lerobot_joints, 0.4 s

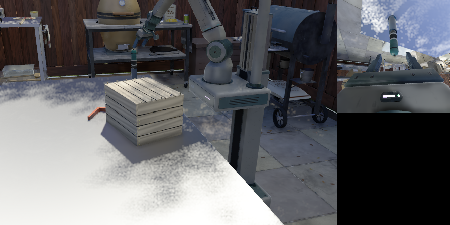R joints 48 25 -16 108 33 15 -32, 360 -526 255, 30 -48 -82, 85 53 0, 70. Torso joints 526. Base. Camera 855 1555 662, -30 -88 -37, -95 31 2
{"j1.pos": 47.9, "j2.pos": 25.4, "j3.pos": -16.1, "j4.pos": 107.7, "j5.pos": 33.1, "j6.pos": 15.3, "j7.pos": -32.5, "grip.pos": 63, "t1.pos": 525.8, "forward.pos": 0.0, "left.pos": 0.0, "turn_left.pos": 0.0}

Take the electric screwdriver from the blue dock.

{"j1.pos": 49.4, "j2.pos": 26.7, "j3.pos": -14.5, "j4.pos": 107.0, "j5.pos": 34.3, "j6.pos": 13.9, "j7.pos": -33.3, "grip.pos": 63, "t1.pos": 525.8, "forward.pos": 0.0, "left.pos": 0.0, "turn_left.pos": 0.0}
